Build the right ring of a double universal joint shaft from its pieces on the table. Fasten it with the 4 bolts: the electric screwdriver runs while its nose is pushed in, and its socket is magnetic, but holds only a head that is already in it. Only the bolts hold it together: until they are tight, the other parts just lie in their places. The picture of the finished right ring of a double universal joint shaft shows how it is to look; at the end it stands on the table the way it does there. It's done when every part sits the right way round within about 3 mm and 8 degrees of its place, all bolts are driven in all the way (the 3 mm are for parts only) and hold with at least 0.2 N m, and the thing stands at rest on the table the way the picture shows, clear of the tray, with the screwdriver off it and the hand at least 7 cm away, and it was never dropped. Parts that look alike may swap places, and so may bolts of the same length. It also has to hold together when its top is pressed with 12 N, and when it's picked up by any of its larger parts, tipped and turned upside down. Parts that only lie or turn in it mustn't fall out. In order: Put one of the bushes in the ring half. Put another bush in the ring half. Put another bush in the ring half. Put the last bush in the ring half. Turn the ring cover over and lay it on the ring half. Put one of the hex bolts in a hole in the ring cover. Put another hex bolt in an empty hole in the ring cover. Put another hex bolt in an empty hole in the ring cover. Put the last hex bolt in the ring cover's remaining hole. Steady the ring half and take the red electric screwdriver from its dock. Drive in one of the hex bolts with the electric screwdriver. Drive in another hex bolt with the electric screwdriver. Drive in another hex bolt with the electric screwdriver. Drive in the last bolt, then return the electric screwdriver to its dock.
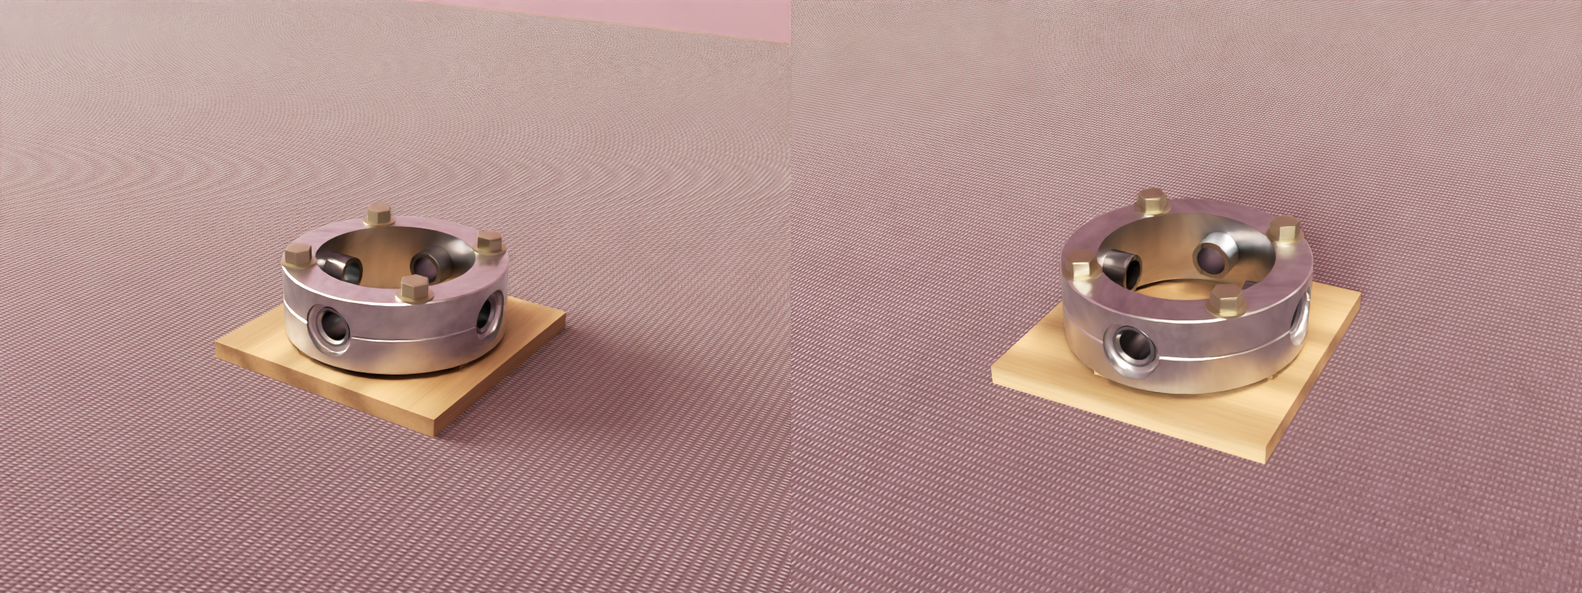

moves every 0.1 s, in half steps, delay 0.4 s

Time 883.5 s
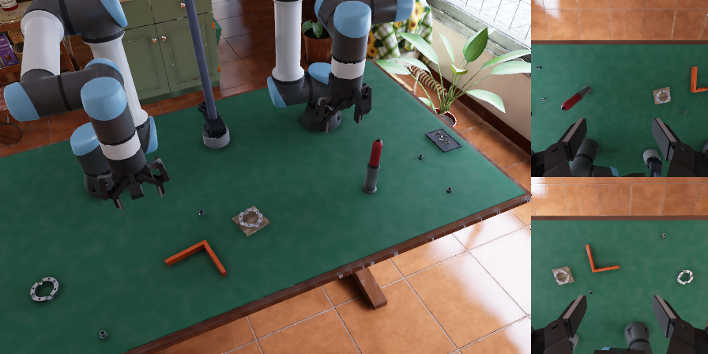C545 R421679419501600500408500462085 L541669471500600500408500462085

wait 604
R503500503501496502500 L509504501
R509502508503492503500 L520508504500502500494
R519506515504486505500 L541516510500504500500
R527508521504478507495 L559526515500504500489
R533508525505472511500 L575534518500504500500
R538508528506468513500 L582538520500506500494
R541508529506468513500 L584542522500508500500
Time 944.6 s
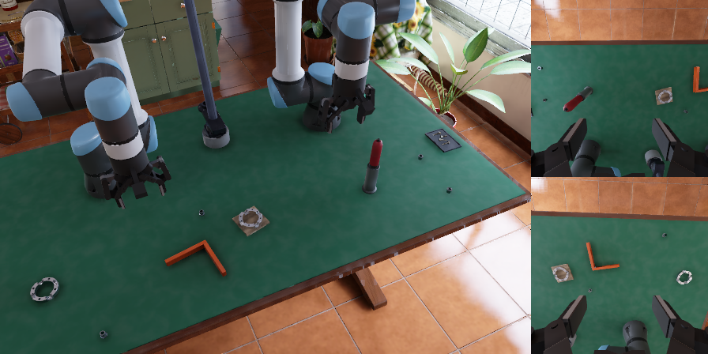C545 R422679420499600501409499458085 L545670471500600500407500463079

R539510532506468513494 L585548524499506498495
R539512532504466513500 L583550524499506498500
R541512531502466514500 L584554522499506498495
R540512527502468514500 L581554519499506498500
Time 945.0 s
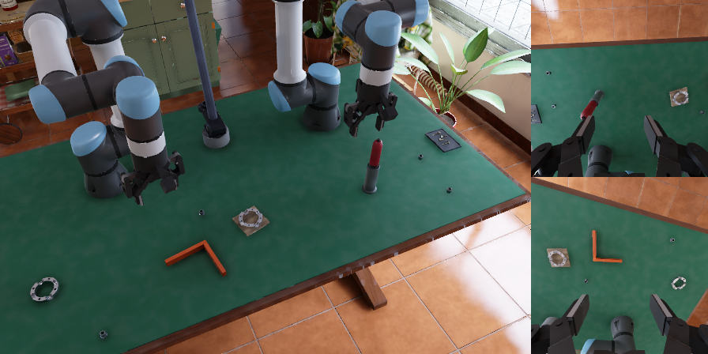C545 R430681426490599504421494439080 L562678476499600500406499467068

R540512527502468514495 L579554517499506498495
R541514529500466515500 L579556517499506498500
R538512528500468513500 L577556518501506497495
R538514528500468513500 L579558519501506497500
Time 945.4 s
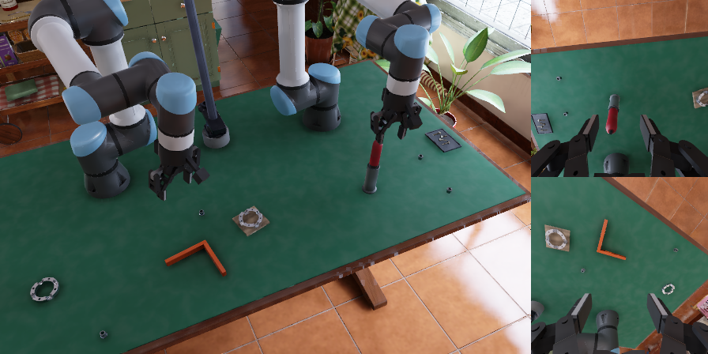C545 R439684433479598502440489421074 L580690481500600500404499471057

R538514528498466513494 L579556519499506498495
R540516527496466514500 L578562522499506498500
R541516529496466514500 L578564522499506498495
R539518530494468514500 L574564521499506498500
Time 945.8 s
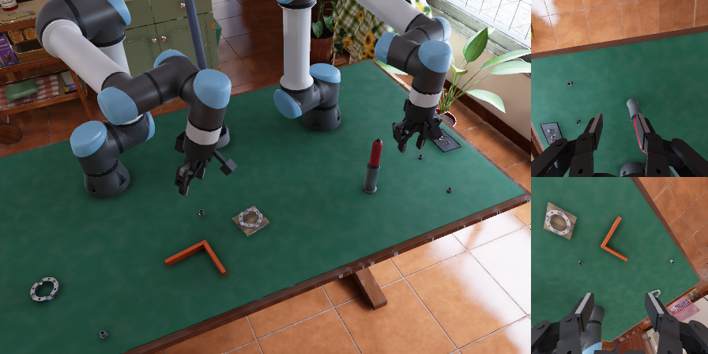C545 R447687440469595496463484408069 L597702485500600500403500476047

R541518529493468513495 L571564520499506498495
R542520527493466513500 L572566517
R542522527493468511500 L572566515499504498500
R540522527491468511500 L570568516499506498500
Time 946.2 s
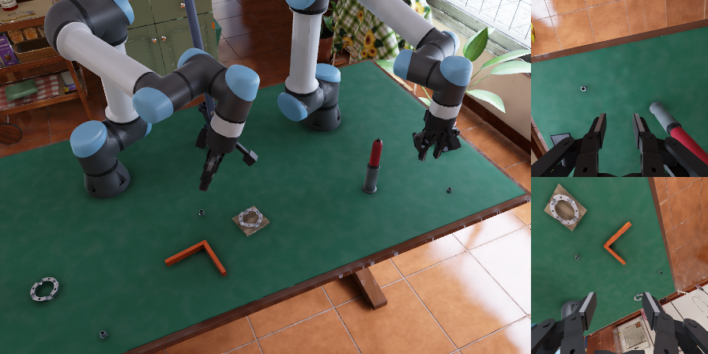C545 R456690446461591484490479403063 L615716490500600500402500480037

R541520529491466511494 L566568515499506498494
R541520529490466509500 L548564512
R543520529490466507500 L532560507
R542522527488468508500 L515546502
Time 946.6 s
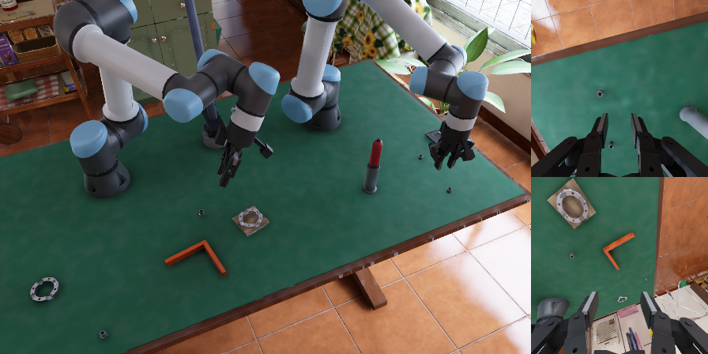C545 R465695452459586469517474405058 L631730494500600500401500484032

R542524527488468508495 L504530499
R542522527488466508500 L499512498
R542524527487466506500 L500504500500502500500
R543522529487466504500
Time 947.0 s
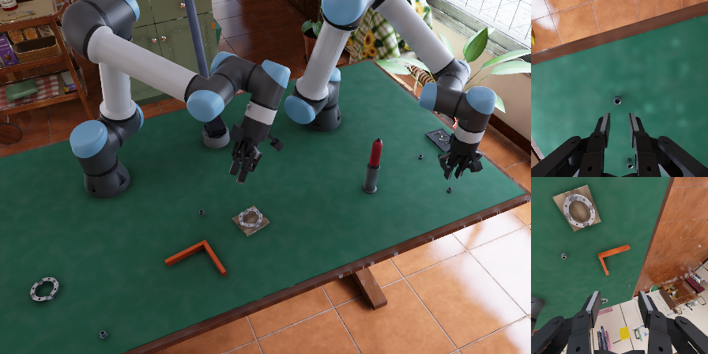C545 R474699459462580453542469415052 L640744497500600500401500486026

R541522529487466504494
R543522529487466504500
R544522528486466502500
R544526528485466500500
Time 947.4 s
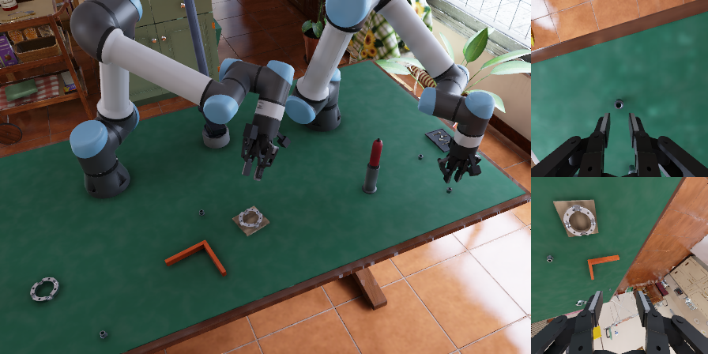C545 R484704465472572437564465431047 L641747497500600500401500487026

R543528529485466500495
R543530531485466500500
R545530530485466498500
R544530526484466497500
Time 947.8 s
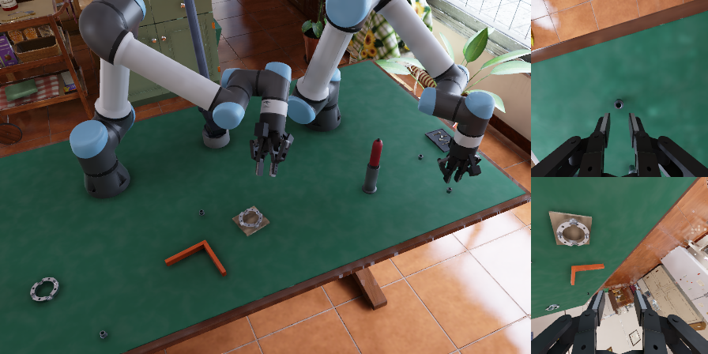C545 R493709471488565425580461454041 L640747497500600500401500487026

R543530529484464497494
R542528527484466497500
R544528528484466495500
R546530527486466494500
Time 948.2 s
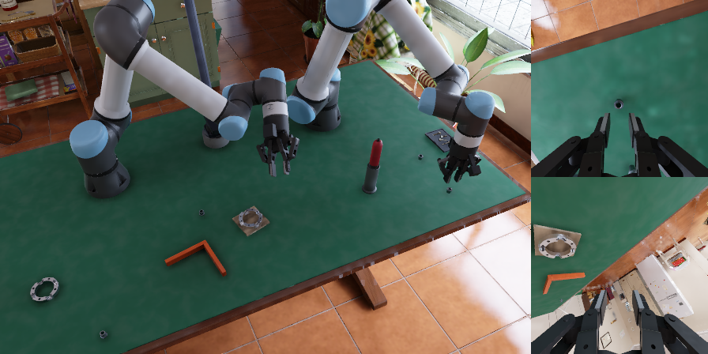C545 R503715478508556418588458479036 L640747497500600500401500487026

R546532527486464494500
R546530525485464492500
R544530526487466492500
R539528523489470491500
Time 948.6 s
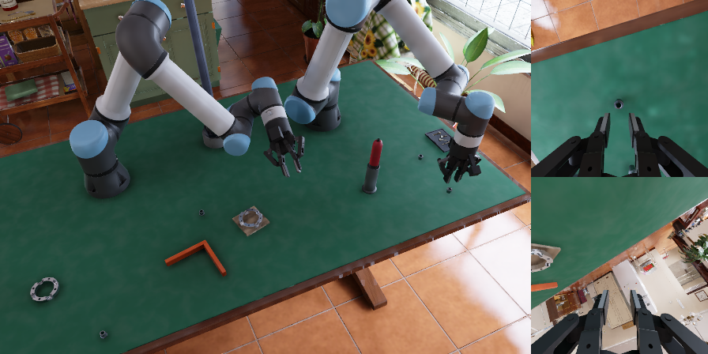C545 R512722485530547417589455507030 L640747497500600500401500487026

R534524521489474491492
R524516516491480492500
R516510510496488495500
R508506504
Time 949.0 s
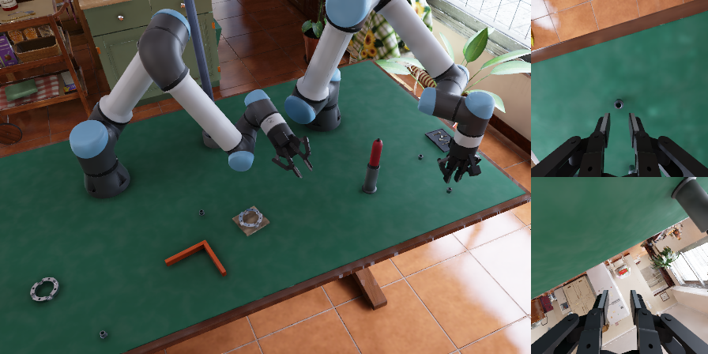C545 R522728491553537424582453533030 L640747497500600500401500487026

hold
hold
hold
hold
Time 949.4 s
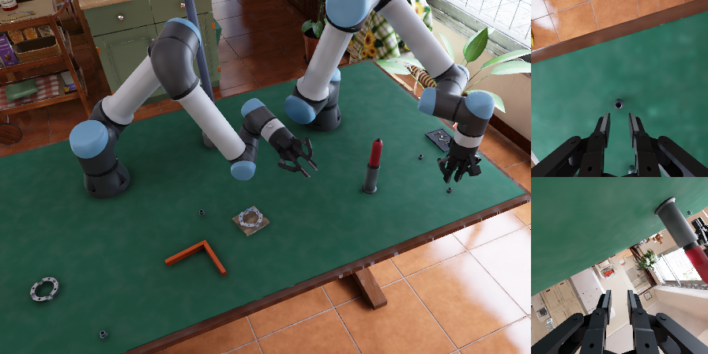C545 R526731494563531429575451545022 L640747497500600500401500487026

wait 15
L499504498
L501512497
L501522496
L503534495
L503536495
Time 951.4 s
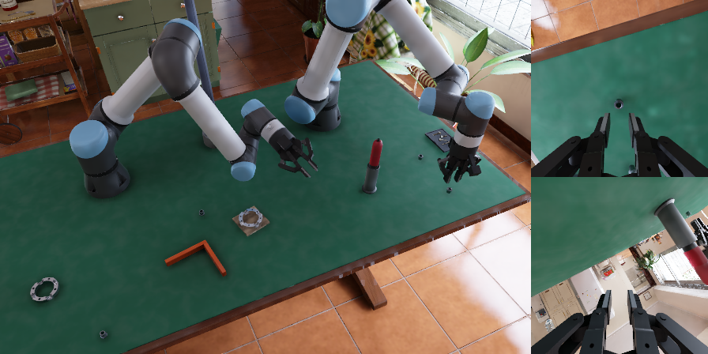C545 R526731494563531429575451545022 L640747497500600500401500487026

L502528499
L500512500
L500508500
L499506498
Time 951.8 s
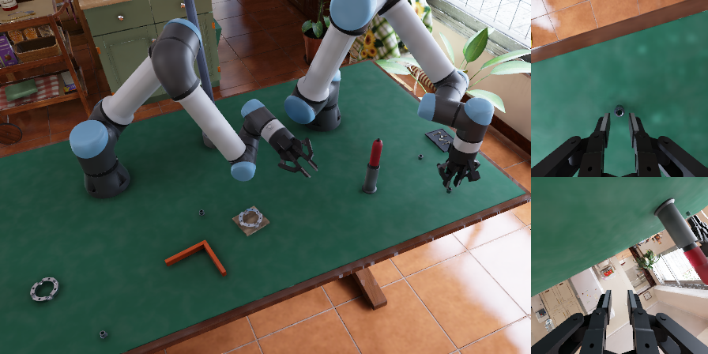C545 R526731494563531429575451545022 L641752496500600500401500487026

hold
hold
L500500500
hold
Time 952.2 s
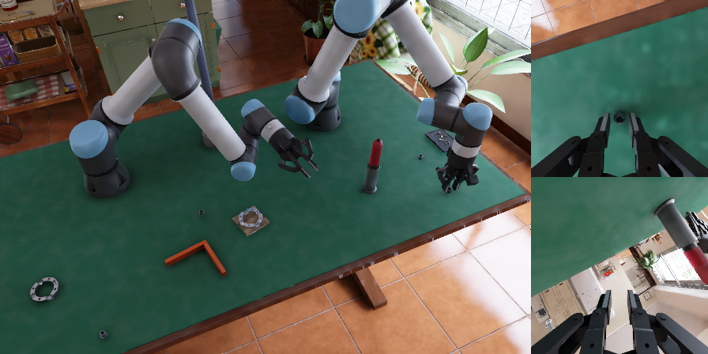C545 R526731494563531429575451545022 L641756496500600500401500487026

hold
hold
hold
L500500500500500500483
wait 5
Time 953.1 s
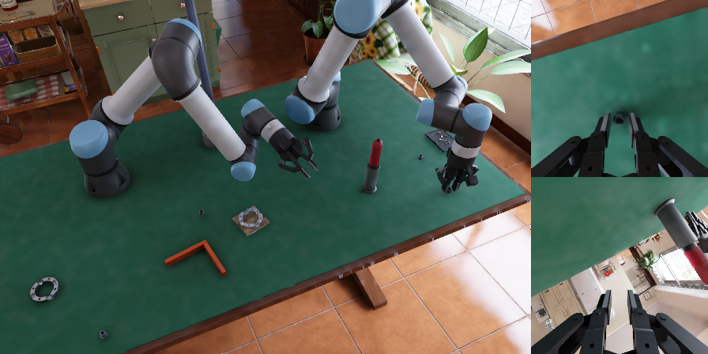C545 R526732494563531429575451545022 L641756496500600500401500487016

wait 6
L500494500
L498484501
L496462499502500499500
L493440498
L475432493511498501500
L441440485522494504500
